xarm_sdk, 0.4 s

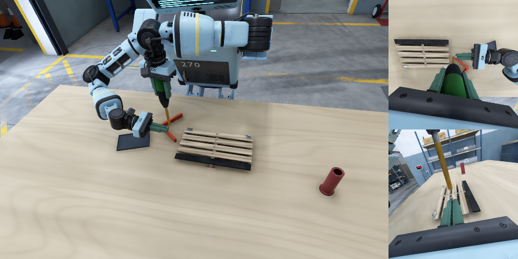R 460 -84 104, -2 99 -16, 100 2 -1, 2. L 461 -60 293, 0 0 -100, -23 -97 0, 37. Base. Camera 1078 236 767, -68 -21 -70, -23 97 -7
right.set_servo_cartesian([459.8, -83.9, 104.4, -177.4, -80.8, 88.5])
right.set_gripper_position(12)
left.set_servo_cartesian([461.2, -60.4, 293.0, -179.8, -0.2, -13.4])
left.set_gripper_position(283)
base.move(0.0, 0.0, 0.0)

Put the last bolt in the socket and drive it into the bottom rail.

right.set_servo_cartesian([459.9, -77.9, 104.8, -179.1, -81.7, 89.2])
right.set_gripper_position(2)
left.set_servo_cartesian([461.2, -64.8, 290.9, -179.9, -0.3, -13.5])
left.set_gripper_position(0)
base.move(0.1, 0.2, 0.0)
